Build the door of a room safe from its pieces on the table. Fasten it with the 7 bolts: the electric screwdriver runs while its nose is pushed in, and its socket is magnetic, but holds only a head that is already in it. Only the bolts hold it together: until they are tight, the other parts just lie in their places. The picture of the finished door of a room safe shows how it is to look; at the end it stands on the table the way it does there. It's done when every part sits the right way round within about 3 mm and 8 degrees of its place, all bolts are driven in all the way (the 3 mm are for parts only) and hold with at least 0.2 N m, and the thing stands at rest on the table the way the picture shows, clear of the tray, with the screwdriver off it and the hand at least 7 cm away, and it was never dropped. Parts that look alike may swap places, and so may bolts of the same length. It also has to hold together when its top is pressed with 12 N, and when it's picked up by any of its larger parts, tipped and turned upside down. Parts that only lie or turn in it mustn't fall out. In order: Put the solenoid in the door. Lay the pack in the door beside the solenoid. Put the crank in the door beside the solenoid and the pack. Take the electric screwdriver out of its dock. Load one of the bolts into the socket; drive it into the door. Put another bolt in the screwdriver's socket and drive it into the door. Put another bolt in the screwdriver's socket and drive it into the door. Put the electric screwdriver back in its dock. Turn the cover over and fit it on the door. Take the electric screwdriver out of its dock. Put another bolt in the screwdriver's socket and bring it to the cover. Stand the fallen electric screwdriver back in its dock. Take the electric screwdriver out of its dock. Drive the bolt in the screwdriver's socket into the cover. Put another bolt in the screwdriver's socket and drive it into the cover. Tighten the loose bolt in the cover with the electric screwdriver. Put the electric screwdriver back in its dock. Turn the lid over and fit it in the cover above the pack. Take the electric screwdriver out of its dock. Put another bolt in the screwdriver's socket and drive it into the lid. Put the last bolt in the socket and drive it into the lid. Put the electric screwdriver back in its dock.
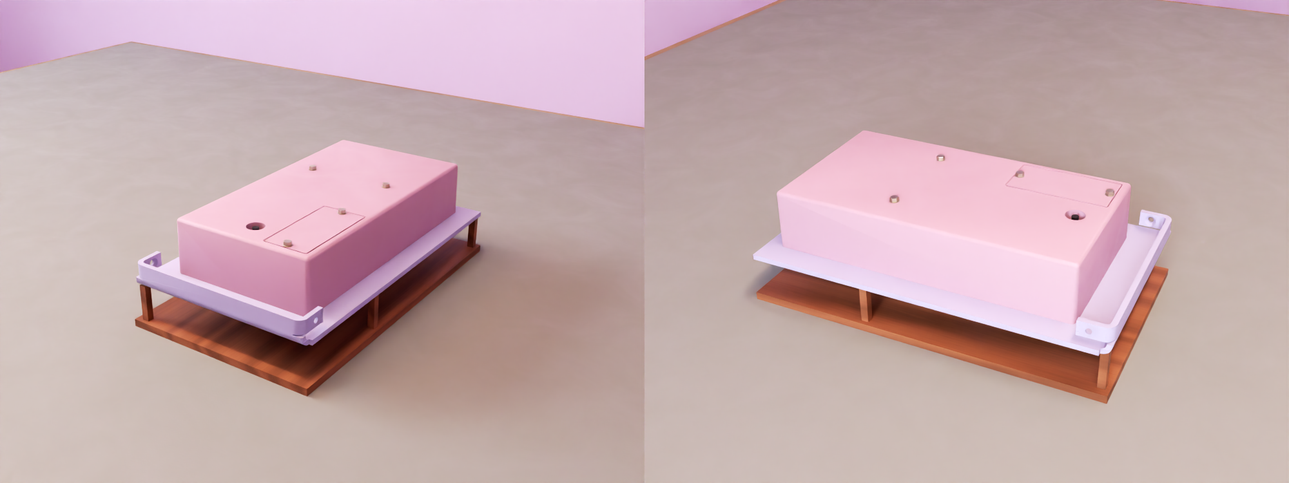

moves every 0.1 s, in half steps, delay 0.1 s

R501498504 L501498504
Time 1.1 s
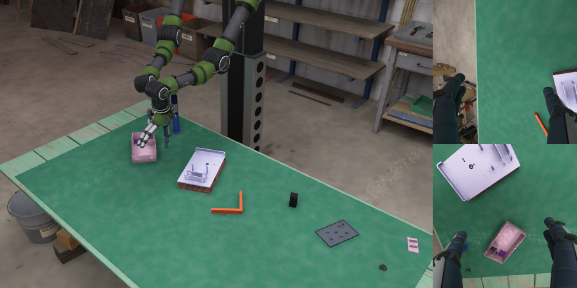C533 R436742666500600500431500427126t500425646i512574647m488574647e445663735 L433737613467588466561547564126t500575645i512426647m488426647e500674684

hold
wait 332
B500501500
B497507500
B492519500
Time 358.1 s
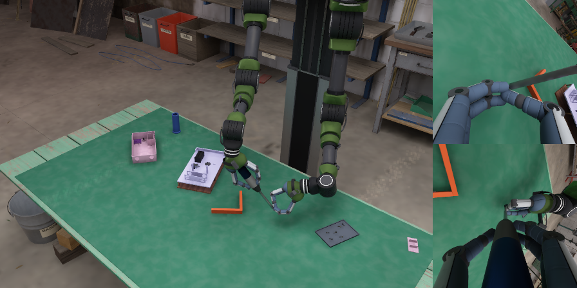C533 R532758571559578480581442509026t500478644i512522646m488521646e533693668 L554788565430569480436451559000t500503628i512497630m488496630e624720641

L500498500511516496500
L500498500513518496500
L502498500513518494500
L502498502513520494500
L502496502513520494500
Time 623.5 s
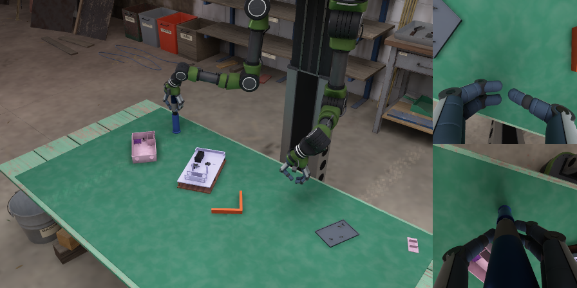C533 R442769751503600501592498461026t500479644i512523646m488520646e542721734 L578773592499600500409499541009t500513630i512488631m488488631e631721664

Rt500499500i500501500m500501500
Rt500498500i500502500m500502500
Rt500497500i500503500m500504500
Rt500494500i500506500m500508500
Rt500484501i500514500m500516501
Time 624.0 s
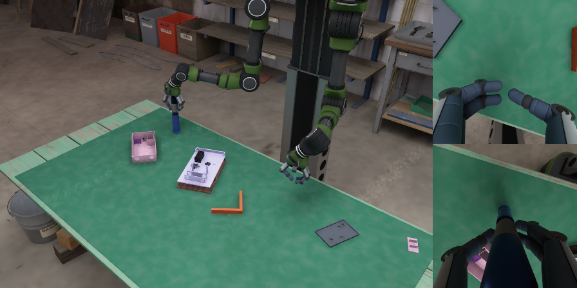C533 R442770751503600501592498460035t500474644i512527647m488525646e542721734 L579773592499600500409499541009t500513630i512488631m488488631e631721664

Rt500484501i500513500m500515501
Rm500511500
hold
Ri500502500
hold
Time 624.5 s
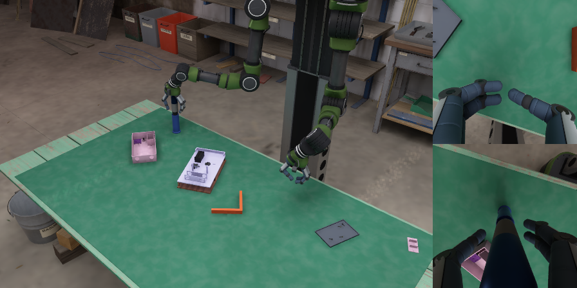C533 R442770751503600501592498460065t500458645i512540647m488541646e542721734 L579773592499600500409499541009t500513630i512488631m488488631e631721664

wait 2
R502490500
R502468500
R502438500
R500402500
R500376500
R498360498500498500500
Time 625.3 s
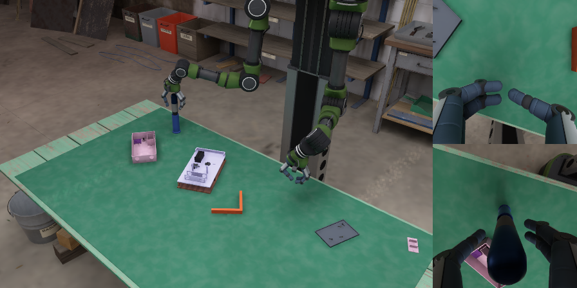C533 R442757751503600501592498460065t500458645i512541647m488541646e540721735 L579773592499600500409499541009t500513630i512488631m488488631e631721664

R490360488504494499500
R473374469508486499500
R453404445513478498500
R435452421514474499500
R423500407516472499500
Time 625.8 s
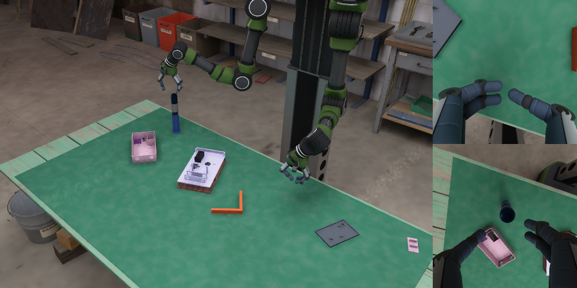C533 R437736746502600506595500468065t500458645i512541647m488541646e528719734 L579773592499600500409499541009t500513630i512488631m488488631e631721664

R419540398516472499500
R419564398516472499500
R420578401516470499500
R423586405516470501500
R426594412516470501500
